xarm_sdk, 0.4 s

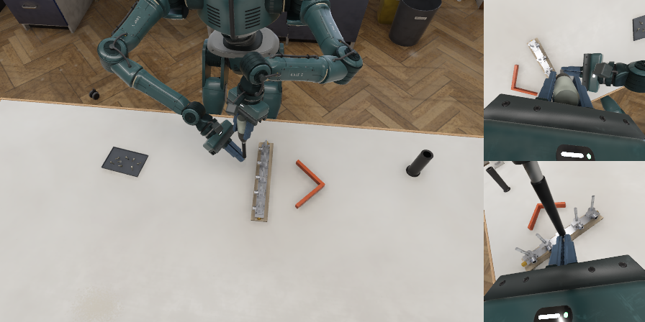R 519 68 121, 36 75 -55, 90 -44 -2, 3. L 529 77 279, 20 -16 -97, -63 -78 0, 32. Base. Camera 1078 169 1035, -51 -9 -86, -12 99 -3
right.set_servo_cartesian([518.9, 68.4, 121.1, -178.2, -56.3, 62.4])
right.set_gripper_position(20)
left.set_servo_cartesian([528.8, 76.6, 279.4, -180.0, -14.8, -38.8])
left.set_gripper_position(247)
base.move(0.0, 0.0, 0.0)

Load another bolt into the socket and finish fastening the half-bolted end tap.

right.set_servo_cartesian([518.8, 67.3, 121.8, -178.1, -56.5, 62.3])
right.set_gripper_position(0)
left.set_servo_cartesian([528.6, 76.8, 278.7, -179.7, -14.8, -21.8])
left.set_gripper_position(0)
